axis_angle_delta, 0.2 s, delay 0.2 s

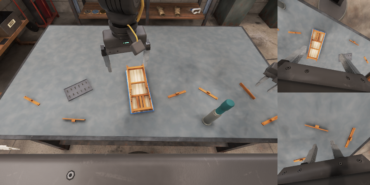R 485 -629 119, 0 0 -100, -70 -71 0, 44. L 430 36 332, 0 0 -100, -20 98 0, 110. Base. Head 0 58. Camera 119 -1 654, 53 0 -85, 0 -100 0

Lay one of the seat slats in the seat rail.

right position: 0.4 -1.7 -3.0; rotation: 0.00 0.00 1.00 27.5; gripper: 2.6
left position: 0.0 0.0 0.0
base: 0.0 0.0 0.0
